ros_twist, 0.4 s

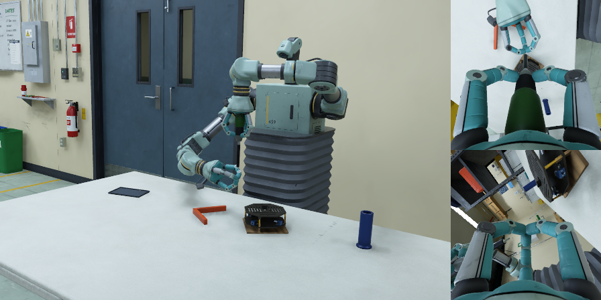R 500 44 140, -1 100 -10, -87 -5 -49, 0, tips 0 -7 132, 6 4 133, -7 4 132. L 498 41 298, 0 -1 -100, -98 -21 0, 23, tips 0 19 132, 17 -10 132, -17 -10 132. Base. Camera 1805 904 538, -80 -57 -18, -58 81 3

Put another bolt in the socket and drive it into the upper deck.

right_twist: {linear: {x: 0.000, y: 0.000, z: 0.000}, angular: {x: 0.00, y: 0.00, z: 0.00}}
right_gripper: {position: 0.009}
right_thumb: {thumb_x: 0.000, thumb_y: -0.025, thumb_z: 0.007}
right_index: {index_x: 0.023, index_y: 0.015, index_z: 0.010}
right_middle: {middle_x: -0.024, middle_y: 0.013, middle_z: 0.009}
left_twist: {linear: {x: -0.014, y: 0.058, z: -0.040}, angular: {x: 0.01, y: 0.01, z: 0.17}}
left_gripper: {position: 0.008}
left_thumb: {thumb_x: 0.000, thumb_y: 0.000, thumb_z: 0.000}
left_index: {index_x: 0.000, index_y: 0.000, index_z: 0.000}
left_middle: {middle_x: 0.000, middle_y: 0.000, middle_z: 0.000}
cmd_vel: {linear: {x: 0.000, y: 0.000}, angular: {z: 0.000}}
